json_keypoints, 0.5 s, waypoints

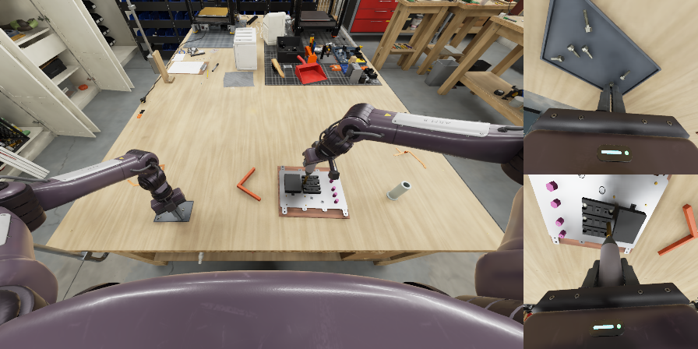R 561 -194 178, 36 9 -93, -26 97 0, 36. L 402 340 18, -29 -18 -94, 55 -84 0, 3. Base. Head 0 55. Camera 129 1 718, 57 0 -82, 0 -100 0
{"right": {"points": [517.4, -205.3, 289.6, 568.0, -221.0, 178.4, 553.5, -166.9, 178.2]}, "left": {"points": [436.1, 362.2, 130.6, 407.9, 330.6, 17.8, 395.4, 349.6, 17.9]}, "base": [0.0, 0.0, 0.000], "head": [-0.002, 0.959]}

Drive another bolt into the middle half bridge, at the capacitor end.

{"right": {"points": [517.3, -206.4, 287.3, 563.1, -204.4, 176.0, 557.9, -185.1, 176.0]}, "left": {"points": [438.3, 356.5, 163.9, 409.9, 324.9, 51.2, 400.0, 342.4, 50.6]}, "base": [0.0, 0.1, 0.000]}
